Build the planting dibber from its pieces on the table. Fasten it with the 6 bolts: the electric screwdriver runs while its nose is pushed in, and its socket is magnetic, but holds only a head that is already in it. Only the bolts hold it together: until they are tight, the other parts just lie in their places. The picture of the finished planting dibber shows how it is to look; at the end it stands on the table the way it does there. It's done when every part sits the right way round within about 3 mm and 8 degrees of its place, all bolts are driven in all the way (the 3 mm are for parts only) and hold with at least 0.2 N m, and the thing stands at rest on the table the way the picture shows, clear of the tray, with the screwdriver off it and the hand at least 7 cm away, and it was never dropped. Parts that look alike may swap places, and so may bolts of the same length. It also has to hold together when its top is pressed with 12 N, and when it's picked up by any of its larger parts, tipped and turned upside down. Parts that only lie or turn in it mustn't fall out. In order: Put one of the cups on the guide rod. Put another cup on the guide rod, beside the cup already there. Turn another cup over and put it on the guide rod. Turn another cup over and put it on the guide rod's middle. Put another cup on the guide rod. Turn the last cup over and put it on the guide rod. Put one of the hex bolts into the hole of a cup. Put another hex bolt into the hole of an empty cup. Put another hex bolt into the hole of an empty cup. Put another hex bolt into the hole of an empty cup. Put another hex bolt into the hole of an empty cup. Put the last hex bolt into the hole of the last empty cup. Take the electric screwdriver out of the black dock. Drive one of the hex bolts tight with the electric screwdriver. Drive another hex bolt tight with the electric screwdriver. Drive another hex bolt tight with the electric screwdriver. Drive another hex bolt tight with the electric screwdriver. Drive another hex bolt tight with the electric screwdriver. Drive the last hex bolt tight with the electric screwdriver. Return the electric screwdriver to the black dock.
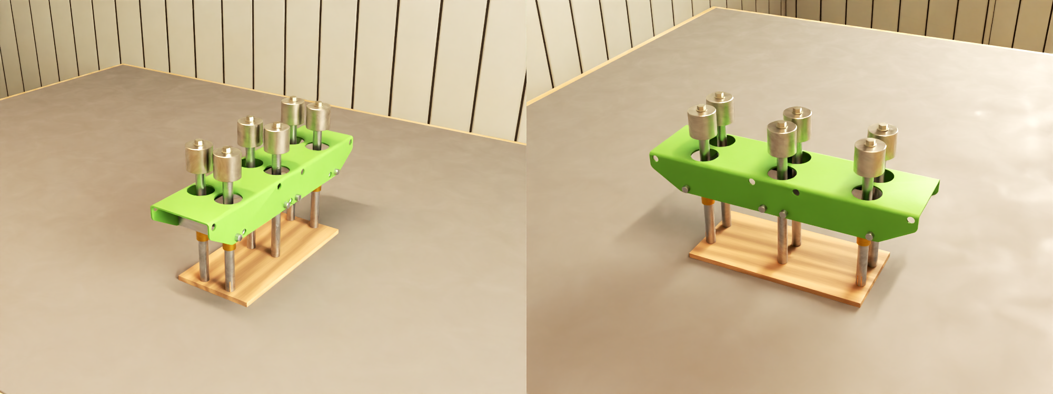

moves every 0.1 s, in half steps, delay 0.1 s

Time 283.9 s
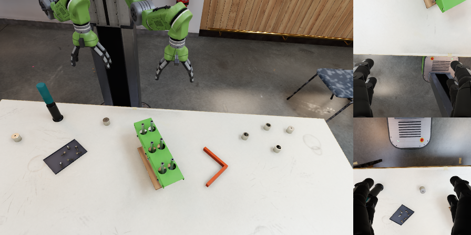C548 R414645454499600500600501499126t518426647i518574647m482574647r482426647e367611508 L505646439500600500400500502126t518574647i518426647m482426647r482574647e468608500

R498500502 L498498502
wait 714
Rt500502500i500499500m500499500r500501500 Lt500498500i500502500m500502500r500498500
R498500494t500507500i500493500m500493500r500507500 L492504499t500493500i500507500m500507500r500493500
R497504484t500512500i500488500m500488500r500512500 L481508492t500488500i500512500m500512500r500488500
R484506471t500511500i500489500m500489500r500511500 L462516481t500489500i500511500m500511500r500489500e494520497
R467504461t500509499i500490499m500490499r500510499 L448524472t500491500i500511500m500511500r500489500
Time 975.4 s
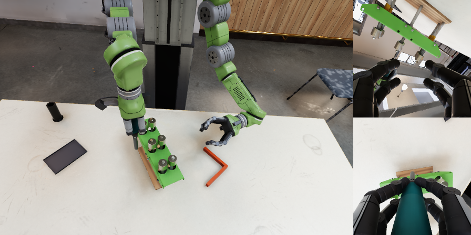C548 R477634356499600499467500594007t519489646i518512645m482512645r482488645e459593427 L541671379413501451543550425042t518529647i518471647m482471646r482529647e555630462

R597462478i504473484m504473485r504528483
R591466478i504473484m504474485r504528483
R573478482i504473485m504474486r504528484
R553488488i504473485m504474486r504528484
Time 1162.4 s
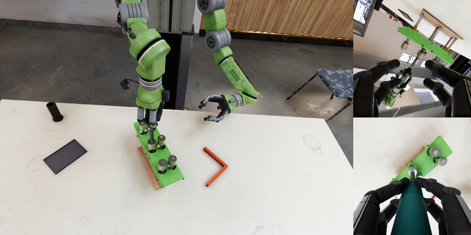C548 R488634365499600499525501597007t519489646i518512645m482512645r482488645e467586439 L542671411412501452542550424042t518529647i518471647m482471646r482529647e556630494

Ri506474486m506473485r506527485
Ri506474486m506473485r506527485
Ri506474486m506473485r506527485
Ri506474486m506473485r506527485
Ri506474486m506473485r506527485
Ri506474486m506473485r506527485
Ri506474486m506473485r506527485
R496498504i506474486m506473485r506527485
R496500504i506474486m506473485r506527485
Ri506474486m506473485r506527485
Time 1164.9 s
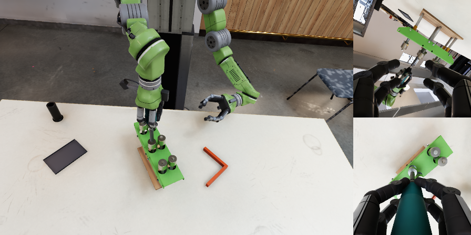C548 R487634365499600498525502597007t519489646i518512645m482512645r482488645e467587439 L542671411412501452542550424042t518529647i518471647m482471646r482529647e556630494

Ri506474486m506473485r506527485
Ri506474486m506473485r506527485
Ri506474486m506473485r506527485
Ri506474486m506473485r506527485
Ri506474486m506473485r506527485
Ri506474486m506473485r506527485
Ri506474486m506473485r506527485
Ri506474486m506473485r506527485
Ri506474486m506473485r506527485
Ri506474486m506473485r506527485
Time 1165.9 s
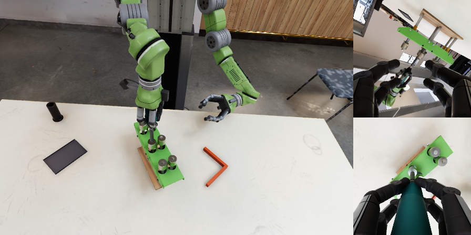C548 R487634365499600498525502597007t519489646i518512645m482512645r482488645e467587439 L542671411412501452542550424042t518529647i518471647m482471646r482529647e556630494

Ri506474486m506473485r506527485
Ri506474486m506473485r506527485
Ri506474486m506473485r506527485
Ri506474486m506473485r506527485
Ri506474486m506473485r506527485
Ri506474486m506473485r506527485
Ri506474486m506473485r506527485
Ri506474486m506473485r506527485
Ri506474486m506473485r506527485
Ri506474486m506473485r506527485
Ri506474486m506473485r506527485
Ri506474486m506473485r506527485
Ri506474486m506473485r506527485
Ri506474486m506473485r506527485
Ri506474486m506473485r506527485
Ri506474486m506473485r506527485
R498500502i506474486m506473485r506527485
R498502502i506474486m506473485r506527485
R498506504i506474486m506473485r506527485
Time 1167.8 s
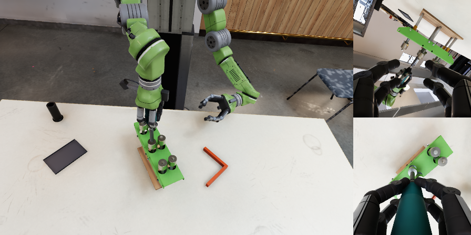C548 R487634365499600498525502597007t519489646i518512645m482512645r482489645e467587439 L542671411412501452542550424042t518529647i518471647m482471646r482529647e556630494

R498510504i506474486m506473485r506527485
R496512504i506474486m506473485r506527485
R496512504i506474486m506473485r506527485
R496514504i506474486m506473485r506527485
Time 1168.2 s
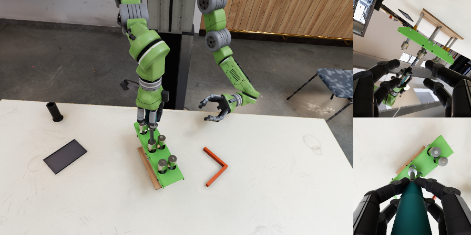C548 R488635365499600498525502597007t519489646i518512645m482512645r482489645e467587439 L542671411412501452542550424042t518529647i518471647m482471646r482529647e556630494

Ri506474486m506473485r506527485
R496512502i506474486m506473485r506527485
R496512502i506474486m506473485r506527485
Ri506474486m506473485r506526485
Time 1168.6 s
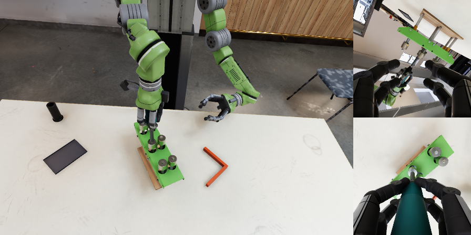C548 R488635365499600498525502597007t519489646i518512645m482512645r482489645e467587439 L542671411412501452542550424042t518529647i518471647m482471646r482529647e556630494

R496512504i506474486m506473485r506526485
R496512504i506474486m506473485r506526485
Ri506474486m506473485r506526485
R498512504i506474486m506473485r506526485
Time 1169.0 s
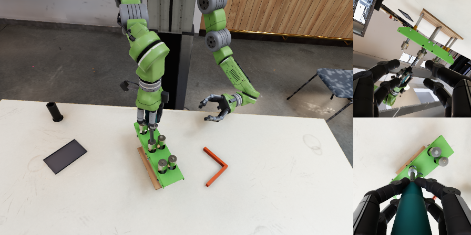C548 R487636365499600498525502597007t519489646i518512645m482512645r482489645e467587439 L542671411412501452542550424042t518529647i518471647m482471646r482529647e556630494

R498512504i506474486m506473485r506526485
R498512504i506474486m506473484r506526485
Ri506474486m506473484r506526485
R496514504i506474486m506473485r506526485
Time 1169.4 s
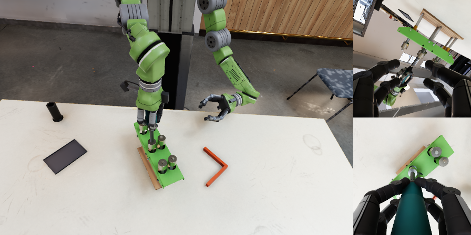C548 R488636365499600498525502597007t519489646i518512645m482512645r482489645e467587439 L542671411412501452542550424042t518529647i518471647m482471646r482529647e556630494

Ri506474486m506473485r506526485
Ri506474486m506473485r506526485
Ri506474486m506473485r506526485
R498514504i506474486m506473485r506526485
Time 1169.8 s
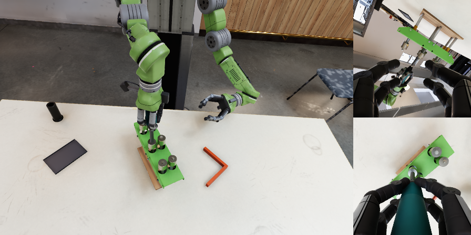C548 R488636365499600498525502597007t519489646i518512645m482512645r482489645e467587439 L542671411412501452542550424042t518529647i518471647m482471646r482529647e556630494

Ri506474486m506473485r506526485
Ri506474486m506473485r506526485
Ri506474486m506473485r506526485
Ri506474486m506473485r506526485
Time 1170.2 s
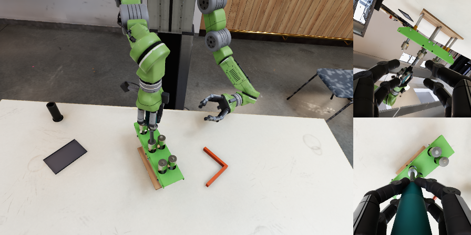C548 R488636365499600498525502597007t519489646i518512645m482512645r482489645e467588439 L542671411412501452542550424042t518529647i518471647m482471646r482529647e556630494

Ri506474486m506473485r506526485
R498512504i506474486m506473485r506526485
R498512502i506474486m506473485r506526485
R496514502i506474486m506473485r506526485
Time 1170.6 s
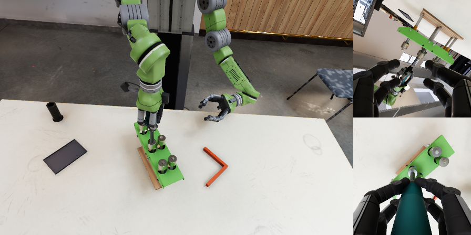C548 R488637365499600498525502597007t519489646i518512645m482512645r482489645e467588439 L542671411412501452542550424042t518529647i518471647m482471646r482529647e556630494

Ri506474486m506473485r506526485
R498514504i506474486m506473484r506526485
Ri506474486m506473485r506526485
Ri506474486m506473485r506526485
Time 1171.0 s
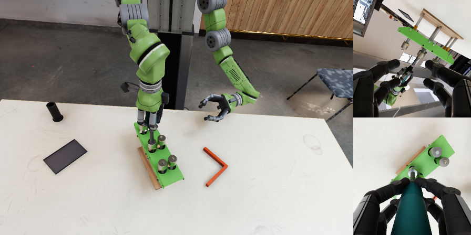C548 R488637365499600498525502597007t518489646i518512645m482512645r482489645e467588438 L542671411412501452542550424042t518529647i518471647m482471646r482529647e556630494

Ri506474486m506473485r506526485
Ri506474486m506473485r506526485
Ri506474486m506473485r506526485
Ri506474486m506473485r506526485
Ri506474486m506473485r506526485
Ri506474486m506473485r506526485
Ri506474486m506473485r506526485
Ri506474486m506473485r506526485
Ri506474486m506473485r506526486
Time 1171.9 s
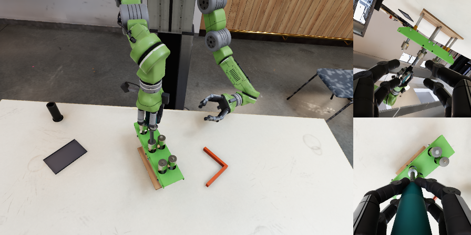C548 R488637365499600498525502597007t518489646i518512645m482512645r482489645e467587438 L542671411412501452542550424042t518529647i518471647m482471646r482529647e556630494

Ri506474486m506473485r506526486
Ri506474486m506473485r506526485
Ri506474486m506473485r506526485
Ri506474486m506473485r506526485
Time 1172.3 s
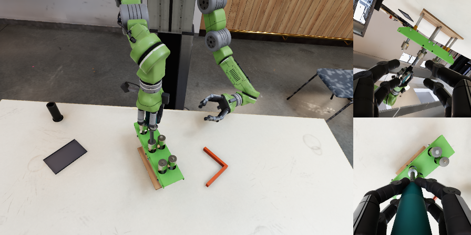C548 R488637365499600498525502597007t518489646i518512645m482512645r482489645e467587438 L542671411412501452542550424042t518529647i518471647m482471646r482529647e556630494

Ri506474486m506473485r506526485
Ri506474486m506473485r506526486
Ri506474486m506473485r506526486
Ri506474486m506473485r506526485
Ri506474486m506473485r506526485
Ri506474486m506473485r506526486
Ri506474486m506473485r506526486
Ri506474486m506473485r506526486
Ri506474486m506473485r506526486
Ri506474486m506473485r506526486
Ri506474486m506473485r506526486
Ri506474486m506473485r506526486
Ri506474486m506473485r506526486
Ri506474486m506473485r506526486
Ri506474486m506473485r506526486
Ri506474486m506473485r506526486
Ri506474486m506473485r506526486
Ri506474486m506473485r506526486
Ri506474486m506473485r506526486
Ri506474486m506473485r506526486
Ri506474486m506473485r506526486
Ri506474486m506473485r506526486
Ri506474486m506473485r506526486
Ri506474486m506473485r506526486
Ri506474486m506473485r506526486
Ri506474486m506473485r506526486
Ri506474486m506473485r506526486
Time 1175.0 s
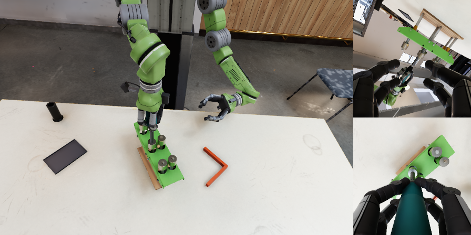C548 R488637365499600498525502597007t518489646i518512645m482512645r482489645e467587438 L542671411412501452542550424042t518529647i518471647m482471646r482529647e556630494

Ri506474486m506473485r506526486
Ri506474486m506473485r506526486
Ri506474486m506473485r506526486
Ri506474486m506473485r506526486
R496506504i506474486m506473485r506526486
R496496504i506474486m506473485r506526486
R498488504i506474486m506473485r506526485
R498480504i506474486m506473485r506526485
R498472504i506474486m506473485r506526485
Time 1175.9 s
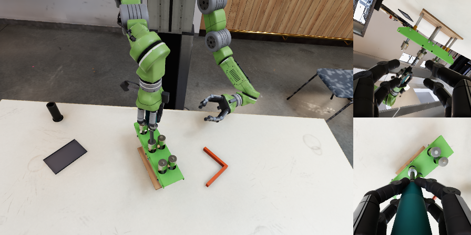C548 R488636365499600499525501597007t518489646i518512645m482512645r482488645e467587439 L542671411412501452542550424042t518529647i518471647m482471646r482529647e556630494

R498462504i506474486m506473485r506526485
R498468504i506474486m506473485r506526485
R500476504i506474486m506473485r506526485
R500486502i506474486m506473485r506526485
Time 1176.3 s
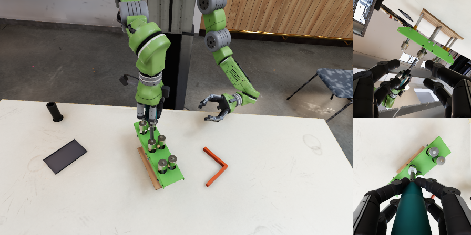C548 R488630365499600498525502597007t518489646i518512645m482512645r482489645e467585438 L542671411412501452542550424042t518529647i518471647m482471646r482529647e556630494

R498494502i506474486m506473485r506526485
Ri506474486m506473485r506526485
Ri506474486m506473485r506526485
Ri506474486m506473485r506526485
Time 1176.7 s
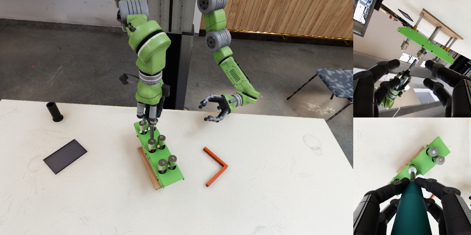C548 R488629365499600499525501597007t518489646i518512645m482512645r482489645e468584438 L542671411412501452542550424042t518529647i518471647m482471646r482529647e556630494

Ri506474486m506473485r506526485
Ri506474486m506473485r506526485
Ri506474486m506473485r506526485
Ri506474485m506473485r506526485
Ri506474485m506473485r506526485
Ri506474485m506473485r506526485
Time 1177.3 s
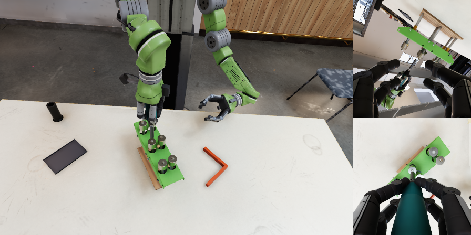C548 R488629365499600499525501597007t518489646i518512645m482512645r482489645e468584438 L542671411412501452542550424042t518529647i518471647m482471646r482529647e556630494

Ri506474486m506473485r506526485
R498496504i506474486m506473485r506526485
Ri506474485m506473485r506526485
Ri506474485m506473485r506526485
Ri506474485m506473485r506526485
Ri506474485m506473485r506526485
Ri506474485m506473485r506526485
Ri506474485m506473485r506526485
Ri506474485m506473485r506526485
Ri506474485m506473485r506526485
Ri506474485m506473485r506526485
Ri506474485m506473485r506526485
Ri506474485m506473485r506526485
Ri506474485m506473485r506526485
Ri506474485m506473485r506526485
Ri506474485m506473485r506526485
Ri506474485m506473485r506526485
Ri506474485m506473485r506526485
Ri506474485m506473485r506526485
Ri506474485m506473485r506526485
Ri506474485m506473485r506526485
Ri506474485m506473485r506526485
Ri506474485m506473485r506526485
Ri506474485m506473485r506526485
Ri506474485m506473485r506526485
Ri506474485m506473485r506526485
Ri506474485m506473485r506526485
Ri506474485m506473485r506526485
Ri506474485m506473485r506526485
Ri506474485m506473485r506526485
Ri506474485m506473485r506526485
Ri506474485m506473485r506526485
Ri506474485m506473485r506526485
Ri506474485m506473485r506526485
Ri506474485m506473485r506526485
Ri506474485m506473485r506526485
Ri506474485m506473485r506526485
Ri506474485m506473485r506526485
Ri506474485m506473485r506526485
Ri506474485m506473485r506526485
Ri506474485m506473485r506526485
Ri506474485m506473485r506526485
Ri506474485m506473485r506526485
Ri506474485m506473485r506526485
Ri506474485m506473485r506526485
Ri506474485m506473485r506526485
Ri506474485m506473485r506526485
Rt498520489i506474485m506473485r506526485
Ri506474485m506473485r506526485
Ri506474485m506473485r506526485
Ri506474485m506473485r506526485
Ri506474485m506473485r506526485
Ri506474485m506473485r506526485
Ri506474485m506473485r506526485
Ri506474485m506473485r506526485
Ri506474485m506473485r506526485
Ri506474485m506473485r506526485
Ri506474485m506473485r506526485
Ri506474485m506473485r506526485
Ri506474485m506473485r506526485
Ri506474485m506473485r506526485
Ri506474485m506473485r506526485
Ri506474485m506473485r506526485
Ri506474485m506473485r506526485
Ri506474485m506473485r506526485
Ri506474485m506474485r506526485
Ri506474485m506474485r506526485
Ri506474485m506473485r506526485
Ri506474485m506473485r506526485
Ri506474485m506473485r506526485
Ri506474485m506474485r506526485
Ri506474485m506474485r506526485
Ri506474485m506474485r506526485
Ri506474485m506473485r506526485
Ri506474485m506473485r506526485
Ri506474485m506474485r506526485
Ri506474485m506474485r506526485
Ri506474485m506474485r506526485
Ri506474485m506474485r506526485
Ri506474485m506474485r506526485
Ri506473485m506474485r506526485
Ri506473485m506474485r506526485
Ri506474485m506474485r506526485
Rt497519489i506474485m506474485r506526485
Ri506474485m506474485r506526485
Ri506473485m506474485r506526485
Ri506473485m506474485r506526485
Ri506473485m506473485r506526485
Ri506474485m506474485r506526485
Ri506474485m506474485r506526485
Ri506473485m506474485r506526485
Ri506473485m506474485r506526485
Ri506473485m506474485r506526485
Ri506473485m506474485r506526485
Ri506473485m506474485r506526485
Ri506473485m506474485r506526485
Ri506473485m506474485r506526485
Ri506473485m506474485r506526485
Ri506473485m506474485r506526485
Ri506473485m506474485r506526485
Ri506473485m506474485r506526485
Rt497519490i506473485m506474486r506526485
Ri506473485m506474486r506526485
Ri506473485m506474485r506526485
Ri506473485m506473485r506526485
Ri506473485m506474485r506526485
Ri506473485m506474485r506526485
Ri506473485m506474485r506526485
Ri506473485m506474485r506526485
Ri506473485m506474486r506526485
Ri506473485m506474486r506526485
Ri506473485m506474486r506526485
Ri506473485m506474485r506526485
Ri506473485m506474485r506526485
Ri506473485m506474486r506526485
Ri506473485m506474486r506526485
Ri506473485m506474486r506526485
Ri506473485m506474486r506526485
Ri506473485m506474486r506526485
Ri506473485m506474486r506526485
Ri506473485m506474486r506526485
Ri506473485m506474486r506526485
Ri506473485m506474486r506526485
Ri506473485m506474486r506526485
Ri506473485m506474486r506526485
Ri506473485m506474486r506526485
Ri506473485m506474486r506526485
Ri506473485m506474486r506526485
Ri506473485m506474486r506526485
Ri506473485m506474486r506526485
Ri506473485m506474486r506526485
Ri506473485m506474486r506526485
Ri506473485m506474486r506526485
Ri506473485m506474486r506526485
Ri506473485m506474486r506526485
Ri506473485m506474486r506526485
Ri506473485m506474486r506526485
Ri506473485m506474486r506526485
Ri506473485m506474486r506526485
Ri506473485m506474486r506526485
Ri506473485m506474486r506526485
Ri506473485m506474486r506526485
Ri506473485m506474486r506526485
Ri506473485m506474486r506526485
Ri506473485m506474486r506526485
Ri506473485m506474486r506526485
Ri506473485m506474486r506526485
Ri506473485m506474486r506526485
Ri506473485m506474486r506526485
Ri506473485m506474486r506526485
Ri506473485m506474486r506526485
Ri506473485m506474486r506526485
Ri506473485m506474486r506526485
Ri506473485m506474486r506526485
Ri506473485m506474486r506526485
Ri506473485m506474486r506526485
Ri506473485m506474486r506526485
Ri506473485m506474486r506526485
Ri506473485m506474486r506526485
Ri506473485m506474486r506526485
Ri506473485m506474486r506526485
Ri506473485m506474486r506526485
Ri506473485m506474486r506526485
Ri506473485m506474486r506526485
Ri506473485m506474486r506526485
Ri506473485m506474486r506526485
Ri506473485m507474486r506526485
Ri506473485m507474486r506526485
Ri506473485m507474486r506526485
Ri506473485m507474486r506526485
Ri506473485m507474486r506526485
Ri506473485m507474486r506526485
Ri506473485m507474486r506526485
Ri506473485m507474486r506526485
Ri506473485m507474486r506526485
Ri507473485m507474486r506526485
Ri507473485m507474486r506526485
Ri507473485m507474486r506526485
Ri507473485m507474486r506526485
Ri507473485m507474486r507526485
Ri507473485m507474486r507526485
Ri507473485m507474486r507526485
Ri507473485m507474486r507526485
Ri507473485m507474486r507526485
Ri507473485m507474486r507526485
Ri507473485m507474486r507526485
Ri507473485m507474486r507526485
Ri507473485m507474486r507526485
R500494504498502500500i507473485m507474486r507526485
R504488506498506500500i507473485m507474486r507526485
R513486511500516500500i507473485m507474486r507526485
